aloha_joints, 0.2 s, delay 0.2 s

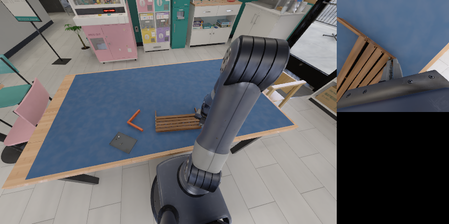R joints 29 29 116 0 34 12, 340 -152 41, 0 0 -100, -65 -76 0, 6. Torso joints 430. Base. Camera 13 138 687, 59 -12 -80, -20 -98 0
[0.504, 0.509, 2.029, 0.004, 0.596, 0.210, 0.05, 0.430, 0.000, 0.000, 0.000]

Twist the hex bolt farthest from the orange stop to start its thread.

[0.496, 0.512, 2.031, -0.003, 0.589, 0.506, 0.03, 0.430, 0.000, 0.000, 0.000]
